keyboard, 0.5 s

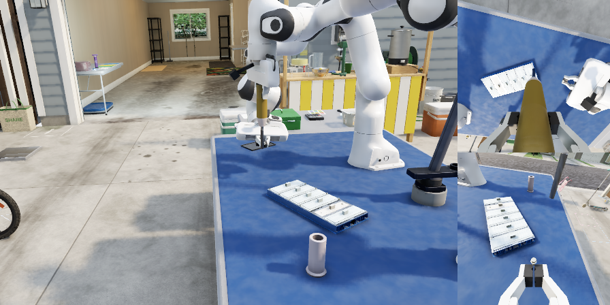R 119 417 1299, 6 40 -91, -99 -10 -11, 2. L 101 203 1160, -1 100 0, -26 -1 96, 35. Camera 1322, -1 33 95, 100 3 0

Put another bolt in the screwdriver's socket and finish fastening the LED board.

R> a21 r4 s63 k8 e2 l6 z3 L> x10
